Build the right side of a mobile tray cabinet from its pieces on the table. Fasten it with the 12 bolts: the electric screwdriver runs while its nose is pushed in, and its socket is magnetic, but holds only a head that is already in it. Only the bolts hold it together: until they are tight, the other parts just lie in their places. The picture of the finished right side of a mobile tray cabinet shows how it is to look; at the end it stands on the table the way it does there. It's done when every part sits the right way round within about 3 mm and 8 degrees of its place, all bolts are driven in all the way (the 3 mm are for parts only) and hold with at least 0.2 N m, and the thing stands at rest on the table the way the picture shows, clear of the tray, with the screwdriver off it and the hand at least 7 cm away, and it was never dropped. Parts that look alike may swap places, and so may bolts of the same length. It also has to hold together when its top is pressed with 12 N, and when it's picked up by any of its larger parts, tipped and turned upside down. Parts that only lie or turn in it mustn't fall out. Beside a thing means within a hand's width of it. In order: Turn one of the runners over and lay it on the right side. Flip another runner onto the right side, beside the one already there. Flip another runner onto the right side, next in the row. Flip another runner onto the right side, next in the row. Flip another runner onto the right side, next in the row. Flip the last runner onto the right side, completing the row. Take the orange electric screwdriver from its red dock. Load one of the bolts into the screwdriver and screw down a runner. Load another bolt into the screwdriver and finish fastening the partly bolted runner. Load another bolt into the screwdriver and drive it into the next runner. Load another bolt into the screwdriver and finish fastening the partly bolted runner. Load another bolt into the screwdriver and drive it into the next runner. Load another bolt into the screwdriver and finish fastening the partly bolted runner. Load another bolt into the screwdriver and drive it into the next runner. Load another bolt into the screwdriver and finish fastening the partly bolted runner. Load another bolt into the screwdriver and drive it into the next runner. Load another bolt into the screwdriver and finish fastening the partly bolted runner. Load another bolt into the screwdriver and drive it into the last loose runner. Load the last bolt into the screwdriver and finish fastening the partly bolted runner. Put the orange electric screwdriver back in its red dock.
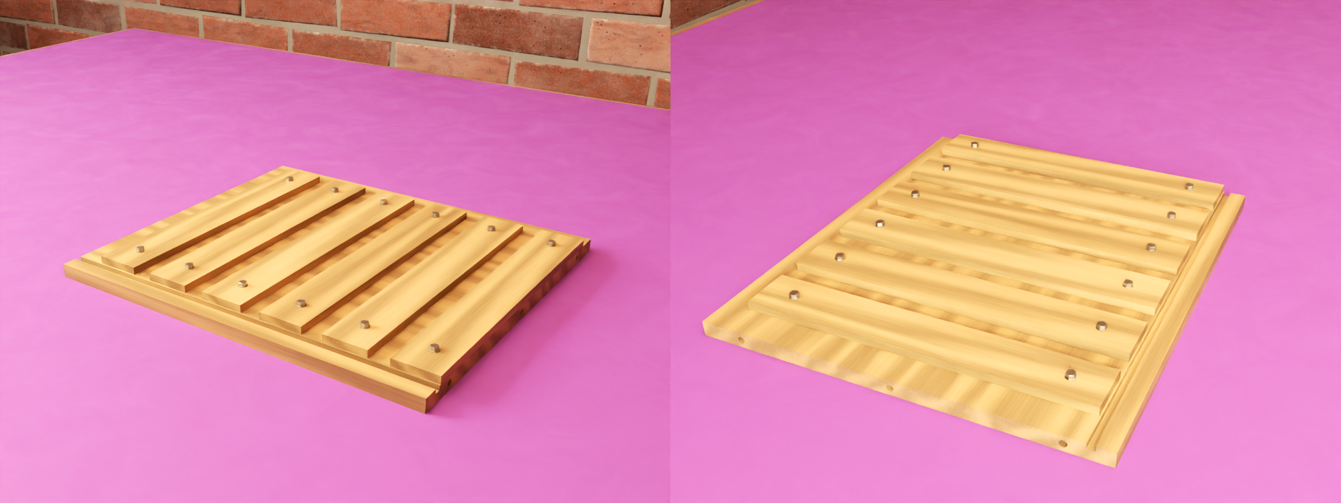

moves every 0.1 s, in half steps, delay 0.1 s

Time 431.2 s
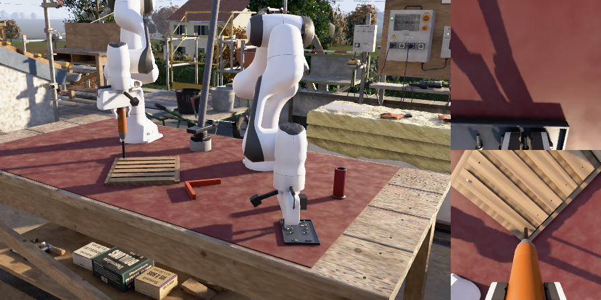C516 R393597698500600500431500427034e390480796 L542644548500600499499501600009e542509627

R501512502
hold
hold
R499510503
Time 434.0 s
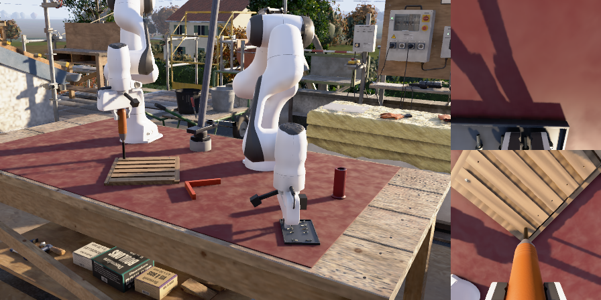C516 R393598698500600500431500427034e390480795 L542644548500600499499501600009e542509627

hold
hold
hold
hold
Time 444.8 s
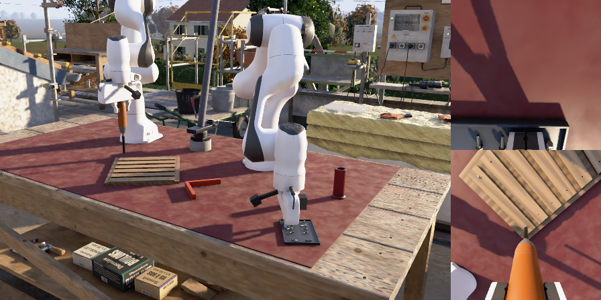C516 R394591698500600500439500421034e389481802 L542644548500600499500501600002e542509627

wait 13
R503496496 L500498500
R507494492 L498494501
R515488482 L498488501500498500500
R525484470 L497480504
R536480457500502500500 L494474506503496501500
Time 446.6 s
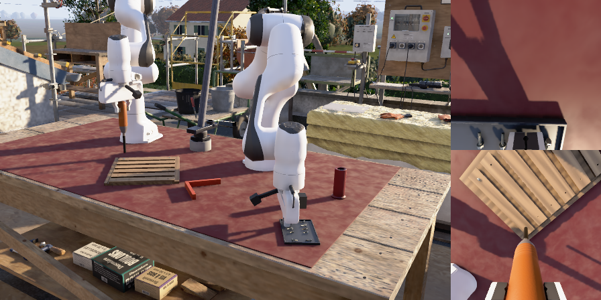C516 R395590697500600500439500421034e389481800 L542643549500600499500501600002e542509628

R542476449 L488472511506490503500
R549470440500502500500 L478472522510482506500
R557464429500502500500 L467470530512474509500
R562462422500504500500 L454472540519466513500
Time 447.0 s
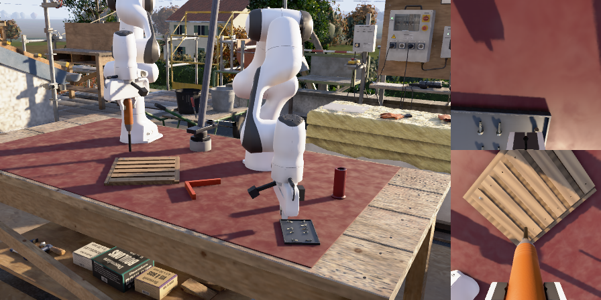C516 R404585686500600500438500422034e390480791 L540638551497600503492497600002e541504632

R563462421497504499500 L443478550524460514500
R563464424 L434482558528454514500
R560466427497502499500 L430482562530450513500
R561468429500504500500 L428484563532452512500
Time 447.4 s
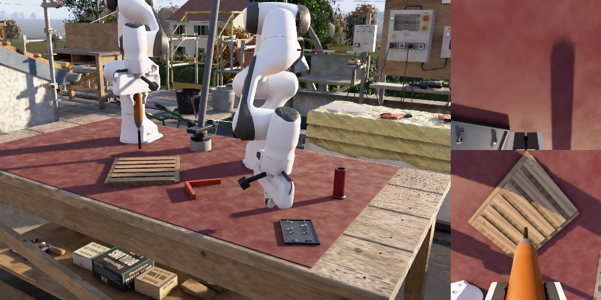C516 R417577669500600500436500423034e392481778 L528632561485598515464480591002e539500637

R562466426 L430484560534454511500
R564464423499502498500 L432486559535456510500
R562462422499504498500 L430484560539454508500
R562464426 L430484562542454506500
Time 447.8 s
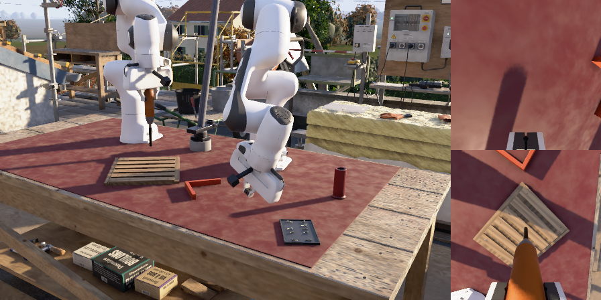C516 R430571654500600500434500425034e394485763 L513629574470591530438458566002e537497641

R561468429497502499500 L428484563543456503500
R552476437497504499500 L430484562545458502500
R541484447 L430484562548460500500
R533490461 L430484562550462499500
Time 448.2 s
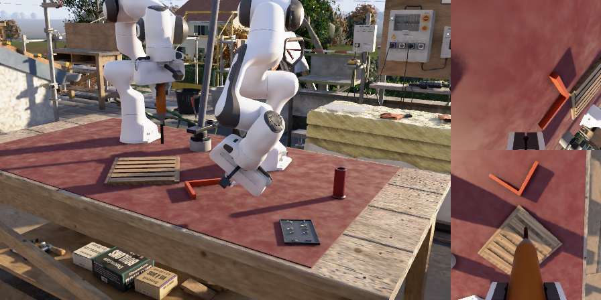C516 R443564639500600500432500427034e397492749 L498626587455578544423441526002e534495643

R522494474 L430482562549464498500
R512498484 L431482562550468495500
R505502493 L434482558550472495500
L432484559552474494500
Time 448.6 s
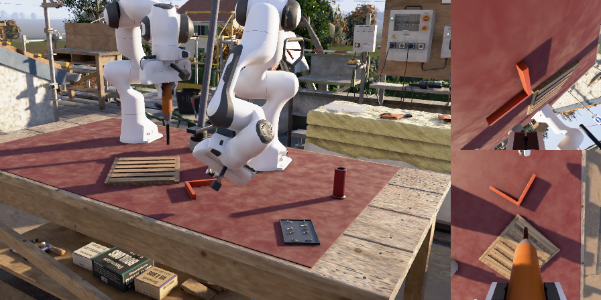C516 R448563633500600500432500427034e399496742 L485623599445564554420441488002e532495643

L430484560553474493500
R500498500500502500500 L431484562555476492500
L431482562557478491500
L431482561556482489500
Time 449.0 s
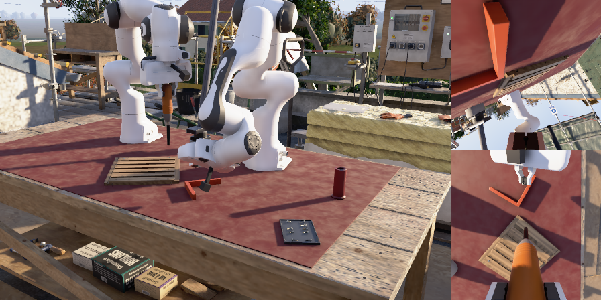C516 R448564632501600499431500427034e399497742 L471619611436544563423457452002e529497641

L434484558551486489500
L442488551542488493500
L452492545532492496500
L462494535523494496500
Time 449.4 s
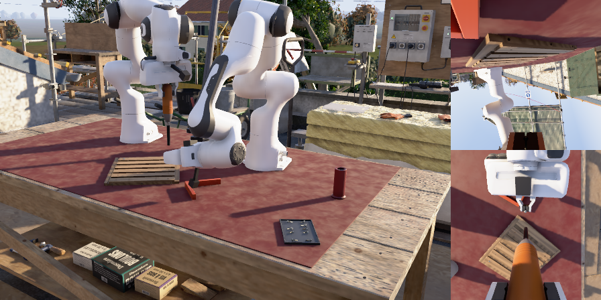C516 R448564632500600500431500428034e399497742 L455615625430522568429489430002e526499639

L470500528517496497500
L481502520509498500500
L488502511
L493500504
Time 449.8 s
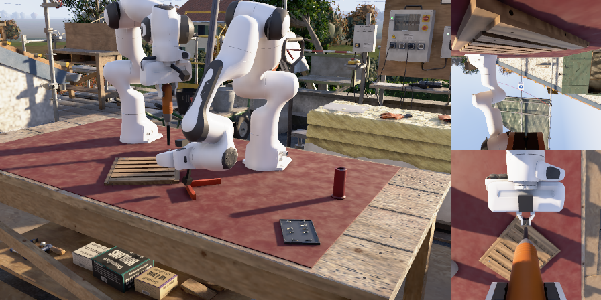C516 R448564632501600500431500428034e399497742 L448615632428515568431500428002e523501638

L498500501
hold
hold
hold
hold
